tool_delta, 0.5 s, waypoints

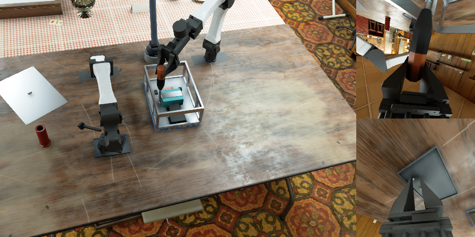R -202 1296 850, 0 100 0, 19 0 98, 18. L 24 1096 1122, -54 34 -77, 82 -1 -57, 34. Camera 2071, 7 78 63, 100 -9 0

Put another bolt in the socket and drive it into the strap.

R500500500500500500500 L502501499500500500490
